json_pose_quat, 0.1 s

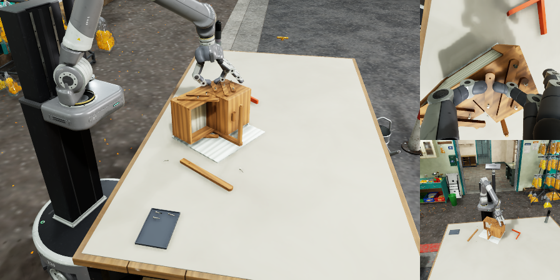R 489 334 189, 9 9 -99, 75 65 13, 10, tips 0 -18 158, 30 113 166, 0 15 161, -30 113 166. Base. Camera 1168 -934 855, -40 73 -55, 88 48 0
{"arm": {"position": [0.489, 0.334, 0.189], "rotation": [0.024, 0.417, 0.907, 0.058], "gripper": 0.010, "thumb": [0.000, -0.018, 0.158], "index": [0.030, 0.113, 0.166], "middle": [0.000, 0.015, 0.161], "ring": [-0.030, 0.113, 0.166]}, "base": [0.000, 0.000, 0.000]}

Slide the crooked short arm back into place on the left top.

{"arm": {"position": [0.491, 0.336, 0.189], "rotation": [0.026, 0.443, 0.894, 0.058], "gripper": 0.000, "thumb": [0.000, -0.017, 0.158], "middle": [0.000, 0.013, 0.159]}}
